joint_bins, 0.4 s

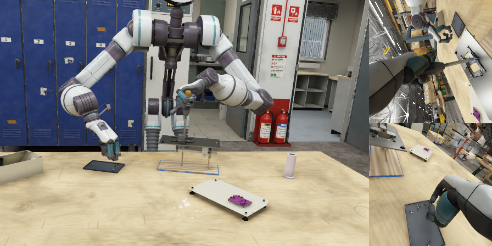R joints 32 45 -18 96 63 -62 -16, 669 -336 46, -6 11 -99, 85 52 0, 0, tips 24 46 133, 27 71 135, 9 55 93. L joints 48 35 -50 125 11 -47 -34, 674 -16 269, 91 2 -41, -6 99 -8, 0, tips 84 -118 98, 31 -40 85, 7 -41 73. Torso joints 518. Base. Camera 1966 -312 532, -95 20 -24, 19 98 6

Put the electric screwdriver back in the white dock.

128 128 128 128 128 128 128 0 128 128 128 128 128 128 128 128 128 128 128 128 128 128 128 128 0 128 128 128 128 128 128 128 128 128 128 128 128 128
